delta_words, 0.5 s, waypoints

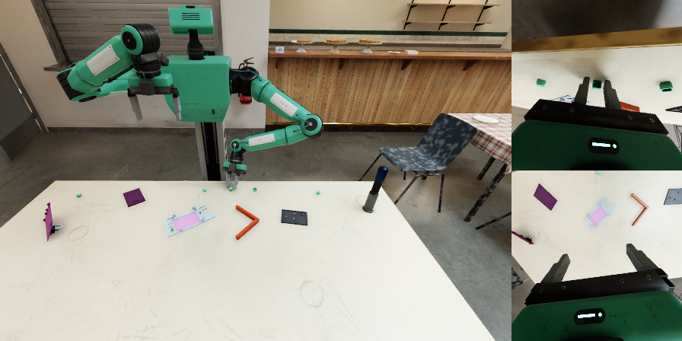R -297 271 691, 0 100 0, 100 0 1, 110. L -114 734 929, -16 82 -55, 96 0 -28, 28. Base. Camera 1510, 1 56 83, 100 -1 0

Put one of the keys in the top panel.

R left 1 down 1 L right 0 tipaway 0 close 28 B500500500
